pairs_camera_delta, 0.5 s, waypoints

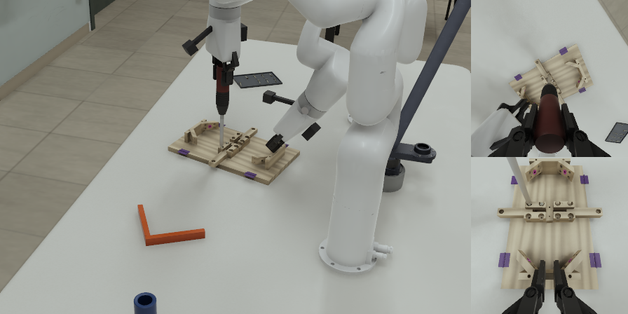R 107 -39 1681, -51 56 65, 50 -42 75, 11. L -31 -210 1618, -4 86 52, -50 -46 73, 34. Camera 896, 4 -86 -51

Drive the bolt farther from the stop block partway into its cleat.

R: position x=+1 y=+5 z=+6 rotation rx=+0.1 ry=+0.1 rz=-0.1 grip=-1 | L: position x=+0 y=+2 z=+1 grip=-34
